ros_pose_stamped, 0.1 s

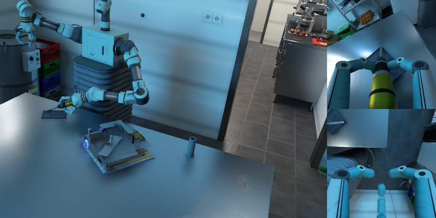R 356 -370 348, 0 0 -100, -34 -94 0, 36, tips 0 -26 133, 23 13 133, -22 13 133. L 446 20 68, 34 -81 -48, -92 -40 3, 28, tips 0 22 132, 19 -11 132, -20 -11 132. Base. Camera 1734 1353 1025, -80 -39 -46, -49 86 11
right_pose: {position: {x: 0.3558, y: -0.3700, z: 0.3484}, orientation: {x: -0.985, y: 0.173, z: 0.003, w: 0.001}}
right_gripper: {position: 0.0359}
right_thumb: {thumb_x: 0.0000, thumb_y: -0.0260, thumb_z: 0.1326}
right_index: {index_x: 0.0227, index_y: 0.0133, index_z: 0.1327}
right_middle: {middle_x: -0.0221, middle_y: 0.0130, middle_z: 0.1326}
left_pose: {position: {x: 0.4462, y: 0.0196, z: 0.0684}, orientation: {x: 0.725, y: -0.465, z: 0.419, w: 0.288}}
left_gripper: {position: 0.0283}
left_thumb: {thumb_x: 0.0000, thumb_y: 0.0222, thumb_z: 0.1319}
left_index: {index_x: 0.0186, index_y: -0.0111, index_z: 0.1317}
left_middle: {middle_x: -0.0197, middle_y: -0.0111, middle_z: 0.1321}
base: {forward: 0.0000, left: 0.0000, turn_left: 0.000}

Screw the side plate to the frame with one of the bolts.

right_pose: {position: {x: 0.3559, y: -0.3702, z: 0.3484}, orientation: {x: -0.985, y: 0.173, z: 0.003, w: 0.001}}
right_gripper: {position: 0.0360}
right_thumb: {thumb_x: 0.0000, thumb_y: -0.0259, thumb_z: 0.1327}
right_index: {index_x: 0.0234, index_y: 0.0137, index_z: 0.1327}
right_middle: {middle_x: -0.0223, middle_y: 0.0132, middle_z: 0.1327}
left_pose: {position: {x: 0.4453, y: 0.0186, z: 0.0685}, orientation: {x: 0.671, y: -0.540, z: 0.447, w: 0.243}}
left_gripper: {position: 0.0134}
left_thumb: {thumb_x: 0.0000, thumb_y: 0.0071, thumb_z: 0.1217}
left_index: {index_x: -0.0042, index_y: 0.0019, index_z: 0.1137}
left_middle: {middle_x: 0.0026, middle_y: -0.0013, middle_z: 0.1161}
